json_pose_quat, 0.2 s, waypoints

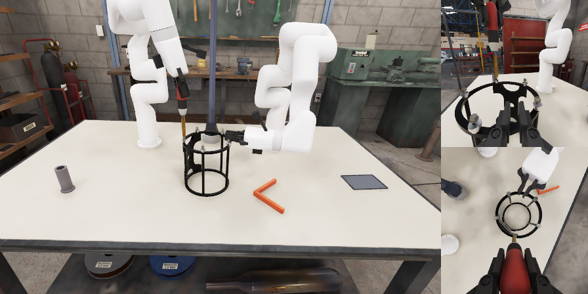R 409 -83 382, -9 24 -97, 92 38 1, 30. L 379 90 204, -18 -98 0, -98 18 0, 12. Camera 1145 40 559, -89 1 -46, 0 100 3
{"right": {"position": [0.409, -0.083, 0.382], "rotation": [0.107, -0.551, -0.824, -0.075], "gripper": 0.030}, "left": {"position": [0.379, 0.090, 0.204], "rotation": [0.543, 0.451, -0.543, 0.455], "gripper": 0.012}}

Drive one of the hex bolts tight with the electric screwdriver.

{"right": {"position": [0.410, -0.083, 0.382], "gripper": 0.000}, "left": {"position": [0.378, 0.090, 0.199], "rotation": [0.541, 0.453, -0.544, 0.454]}}
